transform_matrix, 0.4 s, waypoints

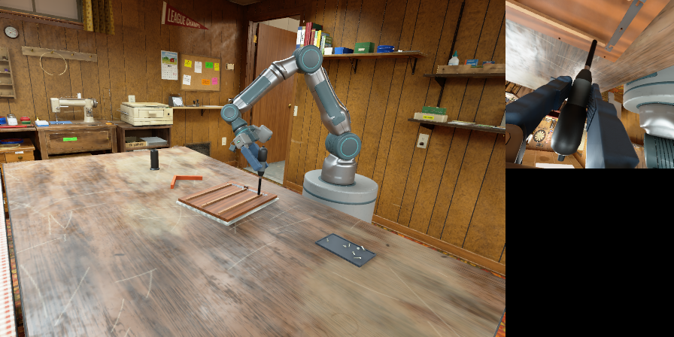R 432 -94 907, -19 66 -73, -96 -29 -1, 30. Base. Camera 1193 682 1213, -64 -71 -28, -75 66 7
matrix: 0.222 -0.956 -0.189 0.432 -0.695 -0.291 0.657 -0.094 -0.684 -0.015 -0.729 0.907; gripper: 0.030
base: 0.000 0.000 0.000

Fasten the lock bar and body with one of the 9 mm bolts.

matrix: 0.220 -0.959 -0.178 0.432 -0.715 -0.283 0.639 -0.087 -0.664 -0.013 -0.748 0.938; gripper: 0.021
